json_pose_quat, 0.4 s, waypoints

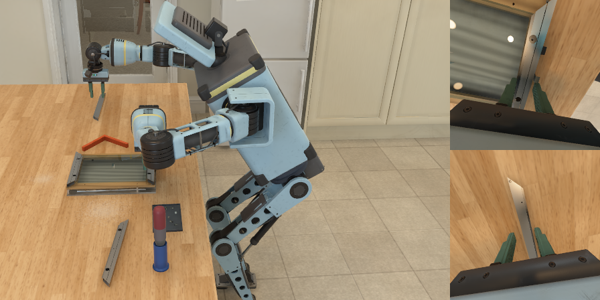R 637 -499 80, 1 1 -100, 100 -3 0, 40. L 388 123 55, 0 0 -100, -100 0 0, 34. Base. Camera 345 1801 1043, -12 -87 -48, -99 12 4
{"right": {"position": [0.637, -0.499, 0.080], "rotation": [0.001, -0.719, -0.695, -0.004], "gripper": 0.040}, "left": {"position": [0.388, 0.123, 0.055], "rotation": [0.001, -0.706, 0.709, 0.000], "gripper": 0.034}, "base": [0.000, 0.000, 0.000]}

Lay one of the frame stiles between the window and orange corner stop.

{"left": {"position": [0.389, 0.123, 0.108]}}
